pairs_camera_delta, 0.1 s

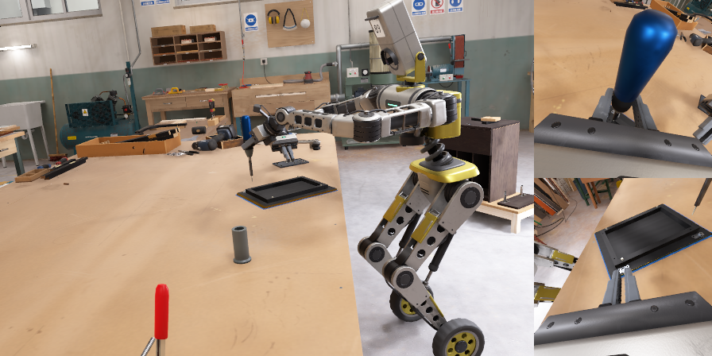R 96 -81 1949, 25 72 -65, -97 14 -21, 8. L -67 -121 1735, -64 43 64, 58 -26 77, 34. Base. Camera 521, -8 -96 -26

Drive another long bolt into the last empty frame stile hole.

R: position x=+8 y=-11 z=+53 rotation rx=+9.6 ry=-3.6 rz=+0.6 grip=+1 | L: position x=-11 y=+14 z=+6 rotation rx=+0.2 ry=+2.2 rz=+1.3 grip=-10 | base forward=+0 left=+0 turn_left=+0.0
